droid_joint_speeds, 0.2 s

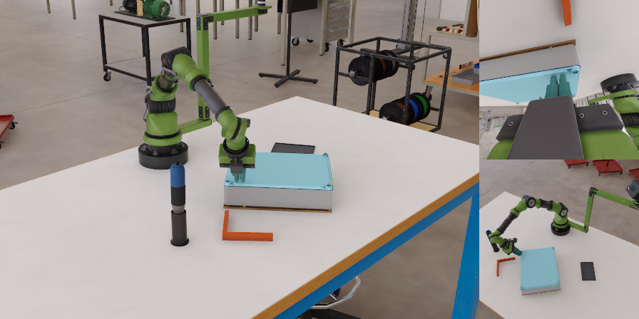R joints 27 49 17 68 -28 110 0, 440 -71 107, -33 43 -84, -77 -64 -2, 6. Camera 1523 -1155 803, -65 65 -39, 71 71 0

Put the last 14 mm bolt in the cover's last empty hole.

[0.01, 0.01, 0.00, 0.03, 0.04, -0.06, 0.02, 0.95]
